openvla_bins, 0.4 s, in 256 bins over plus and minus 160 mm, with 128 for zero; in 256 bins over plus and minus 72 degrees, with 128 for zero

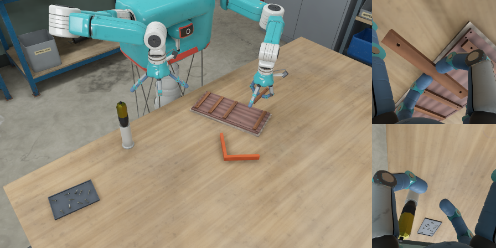R -94 -120 1137, 0 73 68, 12 68 -73, 26, tips 0 -20 111, 96 0 109, 0 20 112, -96 0 108. L 320 -119 1364, 1 74 68, 78 42 -46, 11, tips 0 12 111, 88 0 116, 0 -12 110, -88 0 115. Base. Camera 903, 0 -73 -68

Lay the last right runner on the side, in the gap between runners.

128 128 128 128 128 128 54 128 128 128 128 128 128 128 128 128 128 128 128 88 160 110 128 120 121 0 128 128 128 128 128 128 128 128 129 128 128 128 128 128 128
